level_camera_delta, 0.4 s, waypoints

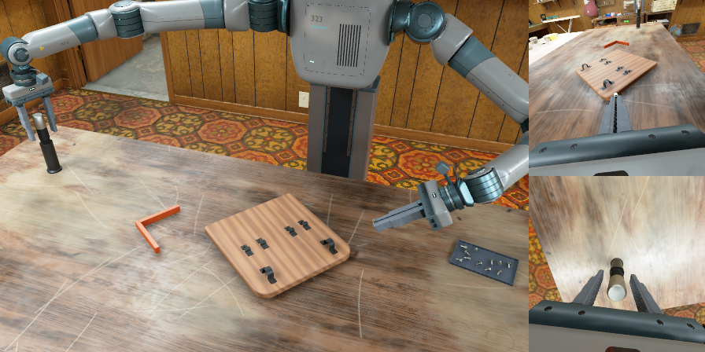R -702 715 1288, 0 100 0, -63 0 -77, 62. L 278 779 905, -86 51 7, 8 0 100, 3. Base. Camera 857, -1 57 82, 100 1 0

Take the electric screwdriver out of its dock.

R500500500500500500442 L500500500500500500498 B500500500
